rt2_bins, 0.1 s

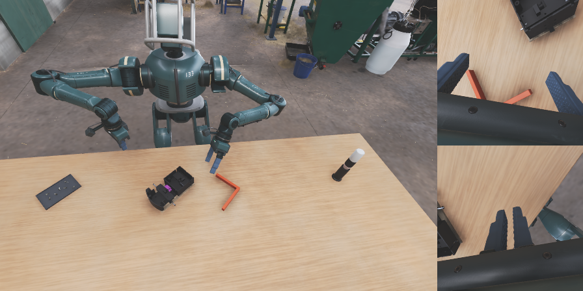R 362 -252 152, 0 0 -100, -77 -64 0, 10. L 477 119 118, 46 -43 -78, -87 -5 -49, 110. Base. Camera 1002 27 863, -64 15 -75, 15 99 6

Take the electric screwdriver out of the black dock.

0 128 128 128 128 128 128 231 131 142 131 146 130 117 0 128 128 128
